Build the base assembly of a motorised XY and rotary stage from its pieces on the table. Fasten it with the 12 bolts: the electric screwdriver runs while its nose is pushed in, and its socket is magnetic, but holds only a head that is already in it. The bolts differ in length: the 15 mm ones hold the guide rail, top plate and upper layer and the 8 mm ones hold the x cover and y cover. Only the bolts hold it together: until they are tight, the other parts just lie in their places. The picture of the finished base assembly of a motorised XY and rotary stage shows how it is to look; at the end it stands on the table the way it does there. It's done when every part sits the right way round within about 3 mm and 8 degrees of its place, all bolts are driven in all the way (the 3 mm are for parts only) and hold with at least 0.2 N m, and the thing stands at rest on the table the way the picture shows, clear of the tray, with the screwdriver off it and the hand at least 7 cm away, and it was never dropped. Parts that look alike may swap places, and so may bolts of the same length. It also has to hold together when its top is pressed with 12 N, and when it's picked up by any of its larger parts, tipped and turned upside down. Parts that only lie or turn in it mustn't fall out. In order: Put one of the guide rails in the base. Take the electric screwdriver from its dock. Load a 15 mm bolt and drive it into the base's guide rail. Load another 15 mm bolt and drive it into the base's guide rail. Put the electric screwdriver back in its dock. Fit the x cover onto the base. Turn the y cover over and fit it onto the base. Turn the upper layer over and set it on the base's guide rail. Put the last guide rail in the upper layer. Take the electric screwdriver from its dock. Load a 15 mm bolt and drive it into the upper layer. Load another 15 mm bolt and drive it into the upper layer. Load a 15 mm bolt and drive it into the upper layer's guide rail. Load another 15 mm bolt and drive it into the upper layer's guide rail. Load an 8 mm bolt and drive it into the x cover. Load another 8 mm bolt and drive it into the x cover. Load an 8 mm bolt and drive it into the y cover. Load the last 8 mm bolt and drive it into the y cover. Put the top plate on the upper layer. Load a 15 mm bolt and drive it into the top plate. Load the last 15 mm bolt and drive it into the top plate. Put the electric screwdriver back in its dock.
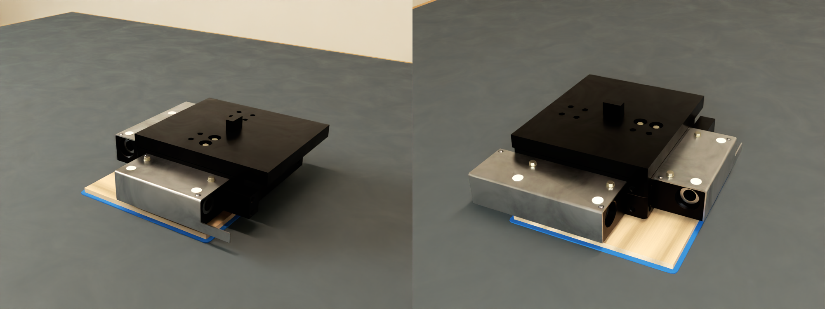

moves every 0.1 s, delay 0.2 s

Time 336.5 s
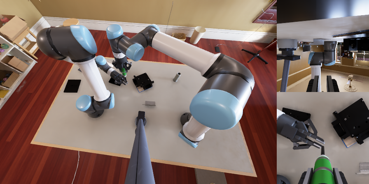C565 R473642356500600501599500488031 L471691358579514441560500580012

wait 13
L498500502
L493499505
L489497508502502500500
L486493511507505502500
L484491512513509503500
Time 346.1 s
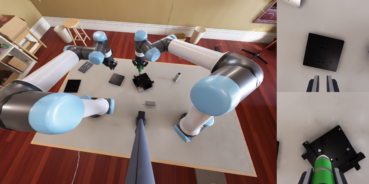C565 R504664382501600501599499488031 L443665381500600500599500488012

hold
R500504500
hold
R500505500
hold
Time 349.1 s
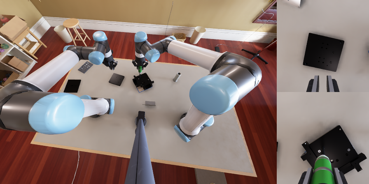C565 R504666382501600501599499488031 L443665381500600500599500488012

R500505500
hold
R500506500
hold
R500505500
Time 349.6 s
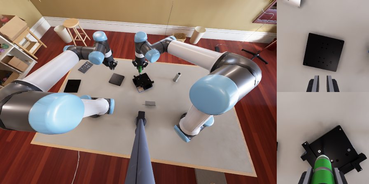C565 R504666382501600501599499488031 L443665381500600500599500488012

hold
hold
R500505500
hold
hold
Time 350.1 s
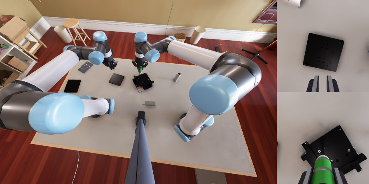C565 R504666382501600501599499489031 L443665381500600500599500488012

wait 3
R500506500
hold
hold
R500505499
hold
hold
R500505500
hold
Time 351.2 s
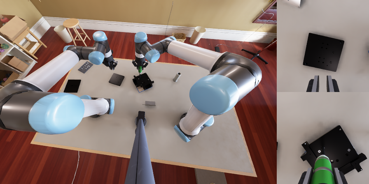C565 R504667382501600501599499488031 L443665381500600500599500488012

hold
hold
hold
hold
hold
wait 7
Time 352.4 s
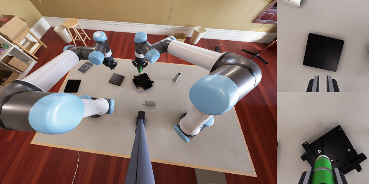C565 R504667382501600501599499488031 L443665381500600500599500488012

hold
hold
hold
hold
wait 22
R500504500
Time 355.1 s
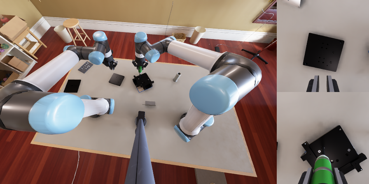C565 R504667382501600501599499488031 L443665381500600500599500488012

R500501500
R500497500
R499490500
R499482501
R499470500
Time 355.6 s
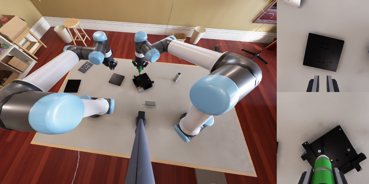C565 R504666382501600501599499488031 L443665381500600500599500488012

R500466500
R502464499
R508465499
R521472501
R535480502
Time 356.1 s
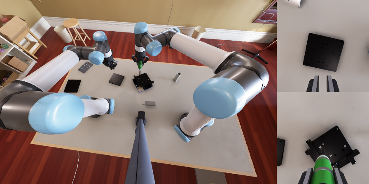C565 R505651381500600501599500488031 L443665381500600500599500488012

R545487501
R551491499499500500500
R553493498
R554493498
R553493499
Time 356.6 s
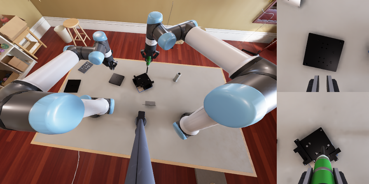C565 R524641382499600501599501488031 L443665381500600500599500488012

R552493500
R551493500
R552493499
R552493499
R552493499500500500500
